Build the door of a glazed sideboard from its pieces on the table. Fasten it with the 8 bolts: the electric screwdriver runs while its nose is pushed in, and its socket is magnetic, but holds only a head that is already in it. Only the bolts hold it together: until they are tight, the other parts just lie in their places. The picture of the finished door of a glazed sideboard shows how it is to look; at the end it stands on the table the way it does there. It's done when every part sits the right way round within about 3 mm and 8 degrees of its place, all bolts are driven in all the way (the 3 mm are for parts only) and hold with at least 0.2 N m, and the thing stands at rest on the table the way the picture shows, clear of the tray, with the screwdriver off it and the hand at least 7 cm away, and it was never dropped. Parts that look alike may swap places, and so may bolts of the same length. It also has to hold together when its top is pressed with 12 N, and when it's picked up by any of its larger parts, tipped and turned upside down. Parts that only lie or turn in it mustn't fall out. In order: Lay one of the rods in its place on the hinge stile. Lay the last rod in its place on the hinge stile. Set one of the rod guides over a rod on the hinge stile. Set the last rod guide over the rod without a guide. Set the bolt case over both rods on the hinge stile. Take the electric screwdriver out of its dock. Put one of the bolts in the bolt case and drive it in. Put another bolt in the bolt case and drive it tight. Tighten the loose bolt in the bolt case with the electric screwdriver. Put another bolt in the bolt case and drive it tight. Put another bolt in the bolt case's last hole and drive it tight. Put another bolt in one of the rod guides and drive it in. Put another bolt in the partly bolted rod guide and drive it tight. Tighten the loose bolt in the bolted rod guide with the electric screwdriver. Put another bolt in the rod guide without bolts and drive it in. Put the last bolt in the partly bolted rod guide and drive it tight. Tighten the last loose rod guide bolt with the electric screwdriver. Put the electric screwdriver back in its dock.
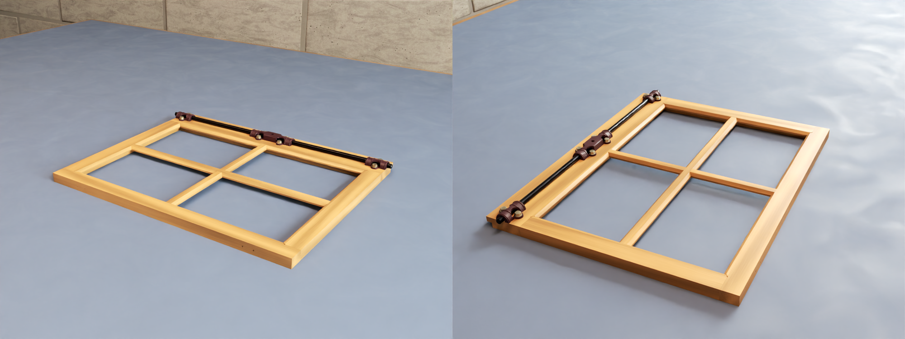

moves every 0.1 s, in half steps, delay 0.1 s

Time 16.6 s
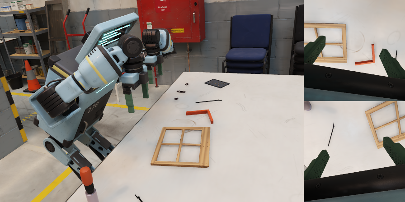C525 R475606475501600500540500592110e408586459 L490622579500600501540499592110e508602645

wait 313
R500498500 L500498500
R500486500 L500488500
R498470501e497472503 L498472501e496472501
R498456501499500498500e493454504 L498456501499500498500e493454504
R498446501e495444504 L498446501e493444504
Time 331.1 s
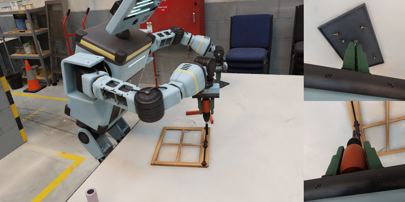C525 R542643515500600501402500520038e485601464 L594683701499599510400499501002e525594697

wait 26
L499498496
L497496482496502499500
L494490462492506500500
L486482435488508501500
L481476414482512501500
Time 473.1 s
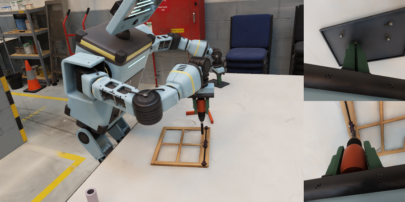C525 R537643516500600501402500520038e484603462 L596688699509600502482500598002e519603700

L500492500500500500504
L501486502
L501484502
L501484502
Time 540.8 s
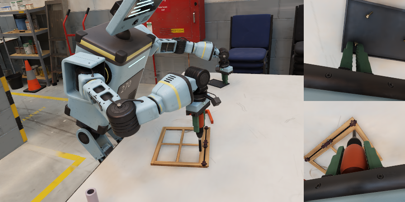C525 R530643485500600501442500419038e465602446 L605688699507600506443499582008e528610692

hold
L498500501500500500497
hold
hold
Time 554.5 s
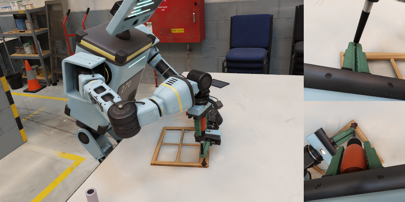C525 R531646484500600500436500423038e465604446 L531677484462534414409500540002e525649603

R500498500500536500500
R500498500500538500500
R500500500500538500500
R500500500502536499500
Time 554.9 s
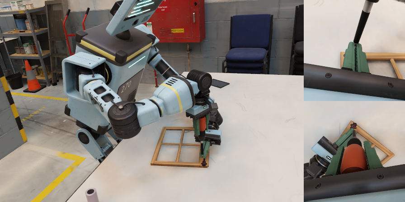C525 R531646484500600500417500444038e465605446 L531677484462534414409500540002e525649603

R500498500502536499500
R500498500500538500500
R500498500500538500500
R500500500500536500500
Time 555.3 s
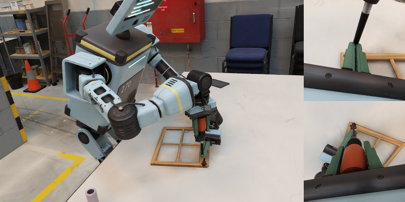C525 R531647484500600501405500470038e465605446 L531677484462534414409500540002e525649603

R498500501500536500500
R498500501500536500500
R500500500500536500500
R500500500500538500500
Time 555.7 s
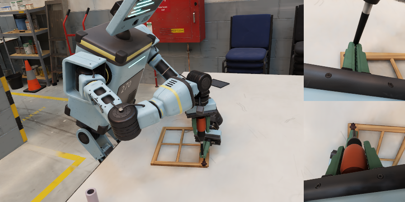C525 R531647484500600501400500498038e465606447 L531677484462534414409500541002e525649603

R500500500500538500500
R500500500500526500500
hold
hold
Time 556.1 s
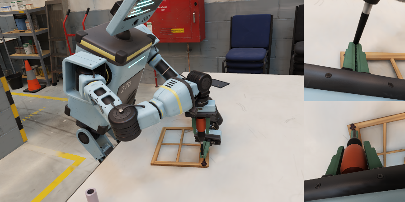C525 R531647484500600501402500520038e465607447 L531677484462534414409500540002e525649603

hold
Re502546516
hold
hold
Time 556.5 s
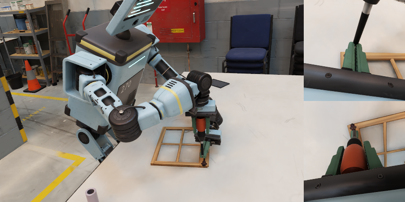C525 R531647484500600501402500520038e465613449 L531677484462535414409500541002e525649603

hold
L500498500500500500515
L500498500500500500507
hold
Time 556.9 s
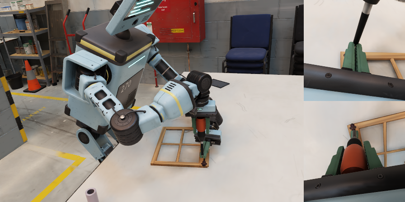C525 R531647484500600501402500520038e465613449 L532677484462534414409500540009e525648603

hold
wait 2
L501500502
L503502510
L503506520502500499500
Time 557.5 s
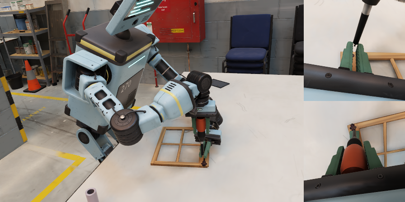C525 R531647484500600501402500520038e465613449 L532677485462534414409500540008e525649604

L499512527513500494500
L493514527524500489500
L489512522526500489500
L486512516525500491500
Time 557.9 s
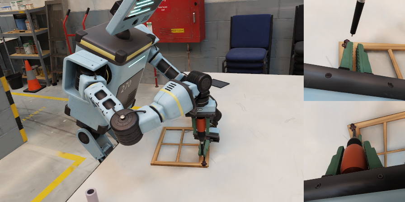C525 R531647484500600501402500520038e465613449 L531680490465549420408500540008e530646609

R498506501 L489512511519500493500
R498512499e494494493 L494514508511500495500
R498518501 L497514503
R498516501e496494495 L498512501
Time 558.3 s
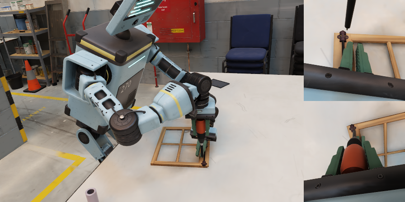C525 R531650484500600501402500520038e464613448 L529683492467557425408500540008e532644609

R498512501
R499506498
hold
R500500500
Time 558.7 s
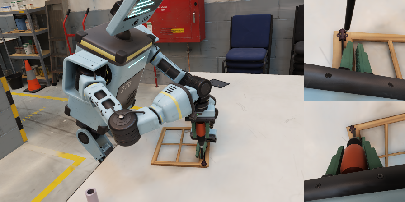C525 R531652483500600501402500520038e464612448 L529683492467557425408500540008e532645609

hold
hold
hold
hold
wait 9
